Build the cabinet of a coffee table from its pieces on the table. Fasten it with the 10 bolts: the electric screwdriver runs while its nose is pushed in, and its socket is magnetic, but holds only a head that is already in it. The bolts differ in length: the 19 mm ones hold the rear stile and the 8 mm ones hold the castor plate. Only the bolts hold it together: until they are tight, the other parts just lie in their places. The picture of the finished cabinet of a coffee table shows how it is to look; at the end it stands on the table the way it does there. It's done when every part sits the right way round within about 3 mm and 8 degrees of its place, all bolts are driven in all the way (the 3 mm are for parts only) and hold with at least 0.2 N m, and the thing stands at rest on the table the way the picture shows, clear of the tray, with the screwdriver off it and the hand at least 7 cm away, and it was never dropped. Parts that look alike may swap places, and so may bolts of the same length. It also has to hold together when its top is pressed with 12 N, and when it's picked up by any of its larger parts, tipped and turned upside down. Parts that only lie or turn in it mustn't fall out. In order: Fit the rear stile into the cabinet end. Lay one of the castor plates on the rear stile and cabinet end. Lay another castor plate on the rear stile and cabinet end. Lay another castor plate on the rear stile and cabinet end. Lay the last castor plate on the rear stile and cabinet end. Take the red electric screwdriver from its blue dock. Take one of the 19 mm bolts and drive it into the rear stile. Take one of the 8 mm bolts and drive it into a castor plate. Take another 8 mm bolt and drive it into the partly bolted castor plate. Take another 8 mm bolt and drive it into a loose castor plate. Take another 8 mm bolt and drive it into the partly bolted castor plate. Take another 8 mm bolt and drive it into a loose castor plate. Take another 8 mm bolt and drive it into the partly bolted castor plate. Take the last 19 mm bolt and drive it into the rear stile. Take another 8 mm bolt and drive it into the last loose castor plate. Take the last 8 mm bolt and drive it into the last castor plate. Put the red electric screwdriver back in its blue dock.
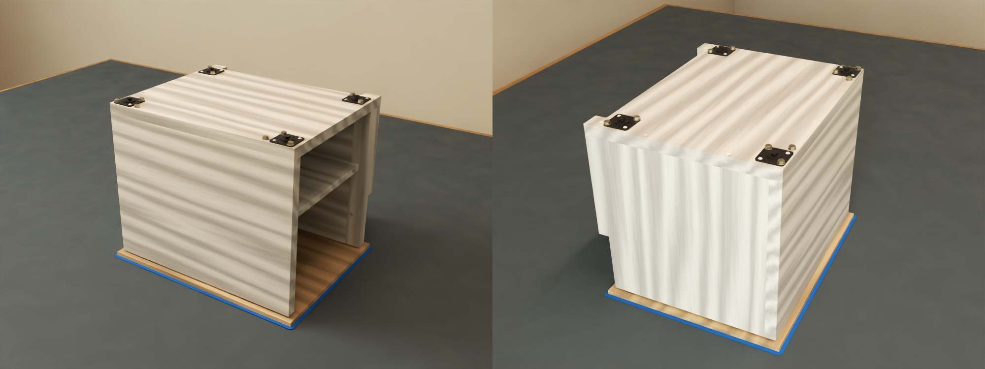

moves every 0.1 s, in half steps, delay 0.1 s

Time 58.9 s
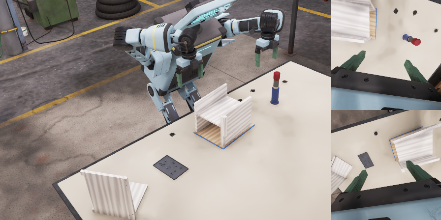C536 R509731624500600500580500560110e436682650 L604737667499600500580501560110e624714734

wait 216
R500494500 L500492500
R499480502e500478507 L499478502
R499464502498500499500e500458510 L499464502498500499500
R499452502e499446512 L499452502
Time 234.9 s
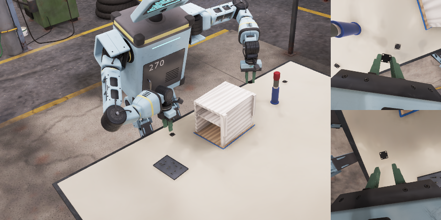C536 R475808638500600499562499422034e421746583 L592788706500600501400500502025e588709778

L484440417500484500500
L477440419500484500500
L469442423500484500500
L464444424500484500500
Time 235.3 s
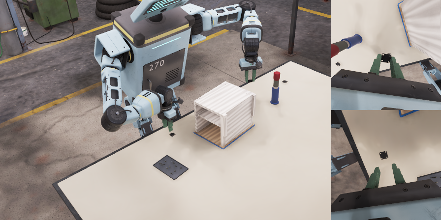C536 R475808638500600499562499422034e421746583 L588776690500600502400500490025e594708767

L458442428499484502500
L453442432499484502500
L444448435500482500500
L434460435500480500500
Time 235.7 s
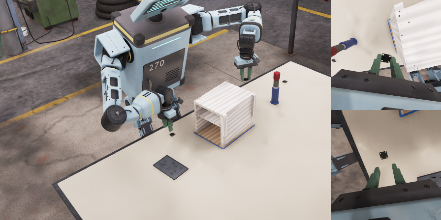C536 R475808638500600499562499422034e421746583 L577762673500600501403500476025e601704745

L427480434500478500500e506482403
L425494433500478500500
L431498428499478502500
L436498421499476502500
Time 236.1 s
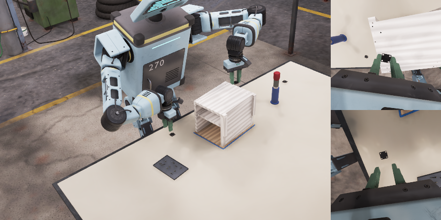C536 R475808638500600499562499422034e421746583 L563760659500600502407501462025e602701728

L441498415500476500500e477490392
L444500410500478500500
L446500411499478502500
L446498414497478500500
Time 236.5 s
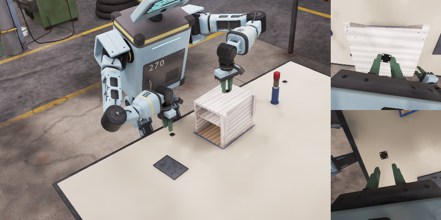C536 R475808638500600499562499422034e421746583 L550759640500600502416501446025e597700704

L448498415498478499500
L455502423500482500500e452496423
L468514442500486500500
L481524464497490500500
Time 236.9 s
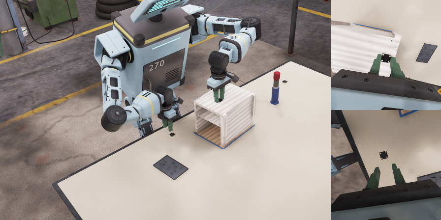C536 R475808638500600499562499422034e421746583 L540760622500600502425501434025e587700684

L493528485
L501526498
L502514501
hold
